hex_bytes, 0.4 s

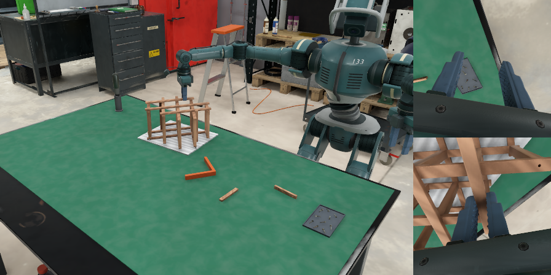R -109 637 1742, 0 100 0, -28 0 96, 13. L 630 548 1045, 0 100 0, 28 0 -96, 46. Base. Camera 821, 0 44 90, 100 -1 0

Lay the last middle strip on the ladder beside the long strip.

7F8803810800800800FF9800800800800800800946800800800
